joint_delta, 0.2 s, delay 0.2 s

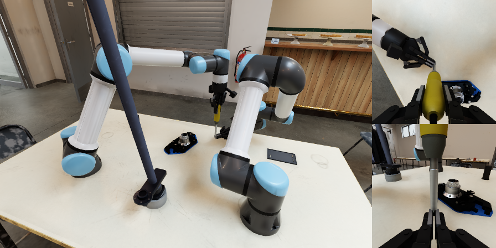R joints -8 39 99 60 46 9, 480 -174 72, -59 79 -15, 80 60 0, 2. L joints 44 28 70 98 90 114, 465 -154 249, 1 -1 -100, -94 34 -2, 29. Camera -506 -309 682, 83 28 -48, 33 -94 1

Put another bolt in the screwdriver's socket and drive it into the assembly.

R500500500500500500515 L499499502503496499491
